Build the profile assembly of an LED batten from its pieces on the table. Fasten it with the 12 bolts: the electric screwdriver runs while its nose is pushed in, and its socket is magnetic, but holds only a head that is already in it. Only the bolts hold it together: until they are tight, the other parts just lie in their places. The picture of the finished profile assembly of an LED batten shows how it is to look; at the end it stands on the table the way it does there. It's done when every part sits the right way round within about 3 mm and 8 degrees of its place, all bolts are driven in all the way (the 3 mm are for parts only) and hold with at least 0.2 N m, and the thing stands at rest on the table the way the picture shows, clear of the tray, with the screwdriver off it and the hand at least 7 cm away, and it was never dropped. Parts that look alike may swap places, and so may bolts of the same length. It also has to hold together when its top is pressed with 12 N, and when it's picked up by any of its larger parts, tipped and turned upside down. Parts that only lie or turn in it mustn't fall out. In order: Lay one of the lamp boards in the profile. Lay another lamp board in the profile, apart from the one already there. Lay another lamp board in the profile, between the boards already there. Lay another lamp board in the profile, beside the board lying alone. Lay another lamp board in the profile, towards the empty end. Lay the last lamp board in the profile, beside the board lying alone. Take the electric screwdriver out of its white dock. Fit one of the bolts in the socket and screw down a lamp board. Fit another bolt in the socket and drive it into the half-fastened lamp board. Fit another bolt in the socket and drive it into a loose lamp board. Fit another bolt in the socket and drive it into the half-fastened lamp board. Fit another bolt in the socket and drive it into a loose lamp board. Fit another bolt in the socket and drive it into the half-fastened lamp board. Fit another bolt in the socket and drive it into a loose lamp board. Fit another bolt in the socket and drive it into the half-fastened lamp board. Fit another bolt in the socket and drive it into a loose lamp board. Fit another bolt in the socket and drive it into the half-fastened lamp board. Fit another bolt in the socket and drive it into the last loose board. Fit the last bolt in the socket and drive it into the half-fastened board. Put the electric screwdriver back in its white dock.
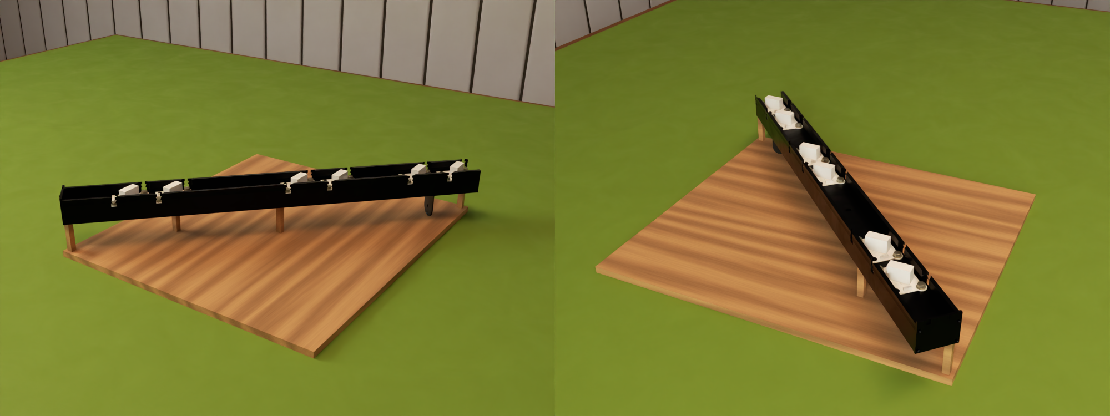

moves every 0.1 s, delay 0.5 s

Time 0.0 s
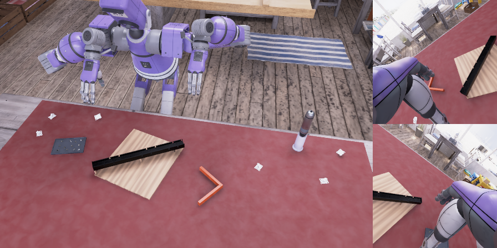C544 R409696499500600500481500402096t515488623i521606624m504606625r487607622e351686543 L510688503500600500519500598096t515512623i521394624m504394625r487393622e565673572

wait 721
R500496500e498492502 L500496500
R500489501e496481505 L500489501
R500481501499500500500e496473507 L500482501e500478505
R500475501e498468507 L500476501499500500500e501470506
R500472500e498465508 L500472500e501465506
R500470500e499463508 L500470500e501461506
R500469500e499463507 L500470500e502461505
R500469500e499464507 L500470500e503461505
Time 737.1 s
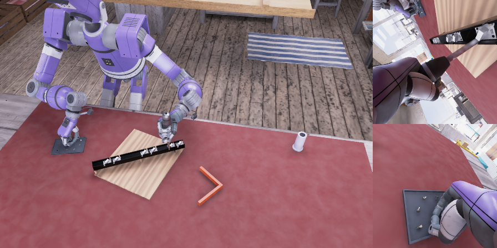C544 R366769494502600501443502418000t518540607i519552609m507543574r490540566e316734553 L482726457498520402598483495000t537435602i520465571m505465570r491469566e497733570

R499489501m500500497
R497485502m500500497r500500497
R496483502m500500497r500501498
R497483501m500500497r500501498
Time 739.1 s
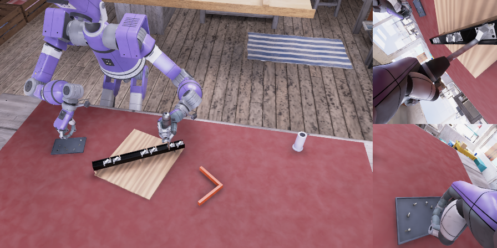C544 R364758495502600501443502418000t518539606i519551608m507545565r490542557e315731551 L481726457498520402598483495000t536435603i520465571m505465570r491469566e497733570

R503491498501477503500e484486497 L490497508492500491500
R503490499502474504500 L487498510491500489500
R502490500501472505500 L487499510491500489500i502492483
R502490499500472505500 L487499510492500489500
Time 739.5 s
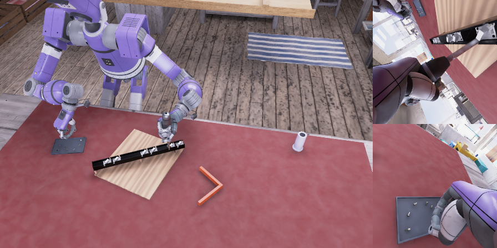C544 R364758495501600502446502416000t518539606i519551608m507545565r490542557e315731551 L482726457498520402598483495000t537435602i520465571m505465570r491469566e498733570

R503489499500472504500 L487500510492500489500m501492487r499488484
R503489500500471504500 L487501510491500489500
R504490501499471504500e484483501 L487502510492500489500
R504491500499472504500 L491500506495500493500
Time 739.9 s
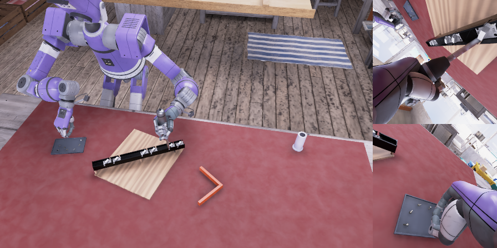C544 R365754494493600503478501402000t518539606i519551608m507545565r490542557e309726550 L477724461500509400595470497000t537435602i520465571m505465570r491469566e496735574

R505493499498472504500 L496497502
R505494499497472504500 L500490499502500503500
R505496499497472504500 L504482497506500507500
R506498498497472503500 L504477497506501507500m500492487
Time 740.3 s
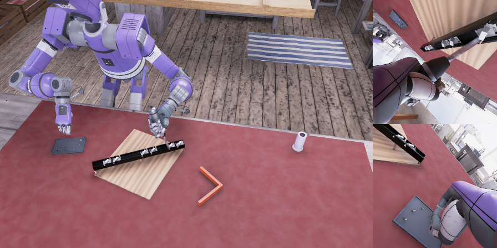C544 R366749494486599498522501403000t518539606i519551608m507545565r490542557e302720551 L472724465500495400588453502000t537435602i520465571m506465570r491469566e493738580

R508500498496471503500 L501475498504503504500t497493496i501492483r498488484
R509501498495471503500t501504499 L490471500503506503500
R509502498495472502500 L478468501504508505500
R509503498493472502500e497491499 L465476502505508505500
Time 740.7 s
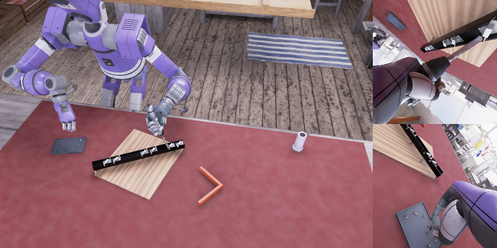C544 R368746493482598487561501421000t518539606i519551608m507545565r490542557e297714551 L470721466500494400588453503000t537435602i520465571m506465570r491469566e492738582

R508503498490473503500 L455491503504507504500
R508503498487474502500 L450499503504507504500e497501484
R507503499484476501500 L451501502504507504500
R506503500482478500500 L452501502504507503500
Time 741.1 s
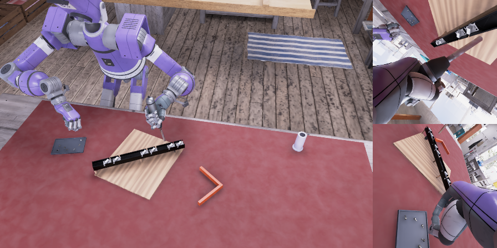C544 R372746492486595473589500455000t518539606i519551608m507545565r490542557e294710551 L468710465494500400591459495000t537435602i519465571m506465570r491469566e498733576

R506502500480478499500 L450501502505508503500i502493483r499488484
R505503500479480497500 L451500502505508504500
R505504499478482495500 L451501502505507503500e484506473
R504504499479484493500 L455501502504507503500
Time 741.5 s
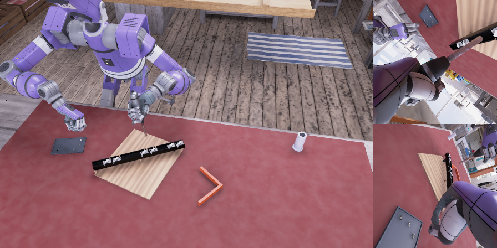C544 R377747490497589454600500493000t518539607i519551608m507545565r490542557e293708551 L448706466483505402592466483000t537435602i519465571m506465570r491469566e500730568

R503504499481486493500t500503498 L459501502504507503500
R502504499482488493500 L461502501504506502500
R503504499483489492500e506530518 L461502501504506502500
R503504498483489491500 L461501502505507502500
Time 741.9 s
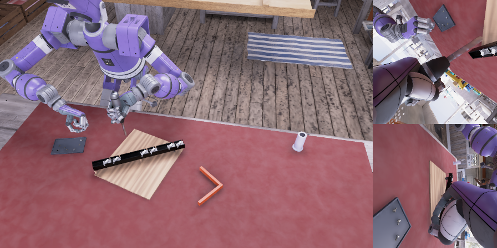C544 R380747489518570431597500525000t518539607i519551608m507545565r490542557e290709556 L426707467473510404592472471000t537435602i520465571m506465570r491469566e497730558

R502503499485490492500 L460503501506507504500t497493496r500488484
R501501499489494495500 L463507499506506506500e471510487
R502501500494497497500 L475514498507505509500
L489522497509503512500
